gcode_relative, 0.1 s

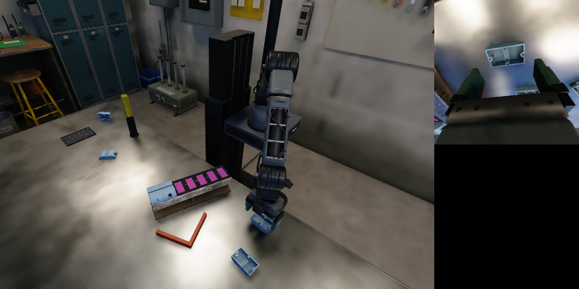R 321 -420 828, 0 1 -100, 100 -7 0, 94. Base. Camera 484 -862 1476, -50 60 -62, 76 65 2

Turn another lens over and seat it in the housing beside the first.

G91 G1 X-0.1 Y1.2 Z-0.7 A-4.0 B0.1 C-0.2 S94.0
